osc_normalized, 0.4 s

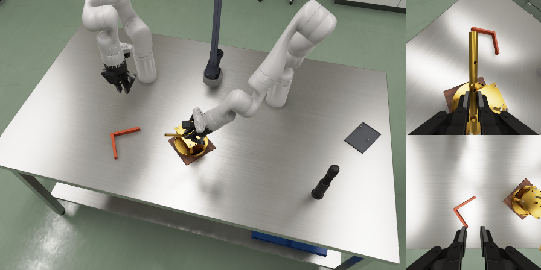R 400 -260 301, 0 0 -100, 0 100 0, 22. L 461 14 173, -1 -62 -79, -85 -41 32, 11. Camera 1139 258 1235, -54 -15 -83, -25 97 -1

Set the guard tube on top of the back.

[0.000, 0.000, 0.000, 0.000, 0.000, 0.000, 0.48, -0.062, -0.003, -0.007, 0.192, -0.225, -0.333, 1.00]
